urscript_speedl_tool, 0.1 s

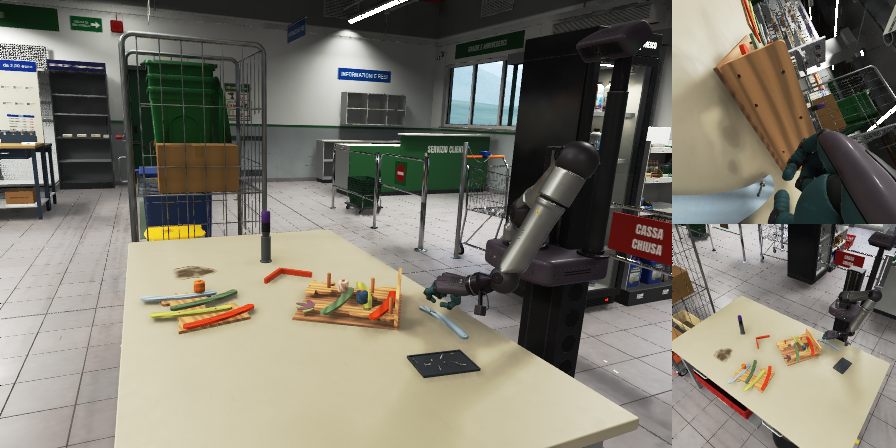R 321 533 1322, -15 79 60, -90 -36 24, 4, tips 18 33 107, 18 61 108, 6 43 74, -10 40 66, -21 39 59. Base. Camera 573, 1 22 98, 100 -3 0

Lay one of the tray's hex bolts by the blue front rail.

speedl(in_tool([-0.004, -0.007, 0.013, 0.20, 0.07, 0.67]), a=5)
rq_move(245)
set_thumb([0.000, 0.000, 0.000])
set_index([0.000, 0.000, 0.000])
set_middle([0.000, 0.000, 0.000])
set_ring([0.000, 0.000, 0.000])
set_little([0.000, 0.000, 0.000])
set_base([0.000, 0.000, 0.00])
